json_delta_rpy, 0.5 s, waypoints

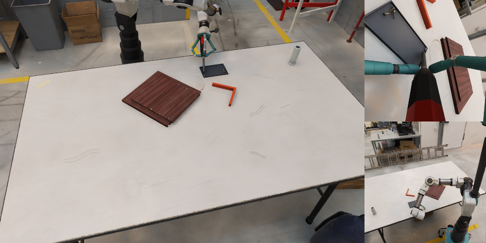R 550 -109 808, 28 -84 -47, -73 -50 47, 18, tips 0 -16 166, 14 5 167, -14 6 167. Base. Camera 903 -1390 1783, -23 61 -76, 93 36 1

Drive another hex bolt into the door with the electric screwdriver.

{"arm": {"position": {"x": 4.5, "y": -12.8, "z": -5.2}, "rotation": {"roll": -0.1, "pitch": -0.2, "yaw": 0.0}, "grip": 0.01, "thumb": {"thumb_x": 0.0, "thumb_y": 13.6, "thumb_z": -8.4}, "index": {"index_x": -7.5, "index_y": -7.7, "index_z": -6.9}, "middle": {"middle_x": 12.1, "middle_y": -11.4, "middle_z": -9.6}}, "base": {"forward": -0.1, "left": 0.3, "turn_left": 0.0}}
